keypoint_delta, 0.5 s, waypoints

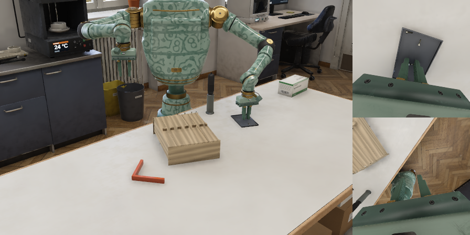R -249 542 1720, 0 100 0, -100 0 -1, 32. L 369 811 1804, 0 100 0, -95 0 -31, 14. Base. Camera 834, 0 41 91, 100 0 0

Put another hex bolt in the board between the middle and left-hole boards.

R500500500 L494502503517500497482500501 B500500500
